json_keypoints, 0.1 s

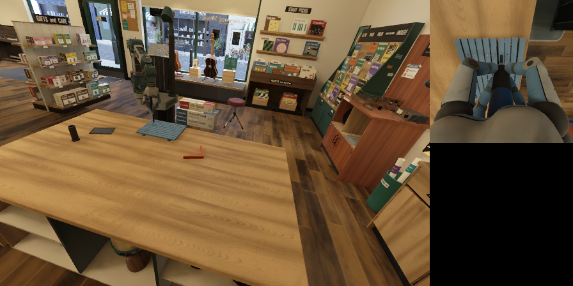R 389 211 176, -1 -1 -100, -72 70 0, 25, tips 0 -23 156, 23 0 155, 0 22 156, -21 0 156. Base. Camera 1580 959 695, -84 -16 -51, -24 96 10
{"arm": {"points": [391.0, 212.8, 296.1, 405.7, 195.3, 176.1, 373.1, 226.8, 176.1], "thumb": [0.0, -22.6, 155.8], "index": [22.7, 0.0, 155.2], "middle": [0.0, 21.8, 156.2], "ring": [-21.4, 0.0, 156.0]}, "base": [0.0, 0.0, 0.000]}

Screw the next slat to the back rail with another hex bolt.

{"arm": {"points": [391.1, 212.4, 294.7, 400.4, 200.0, 174.7, 378.5, 221.3, 174.7], "thumb": [-1.0, -6.6, 147.7], "index": [-2.4, -3.0, 140.3], "middle": [-7.0, -1.3, 144.0], "ring": [6.5, -3.0, 139.1]}}
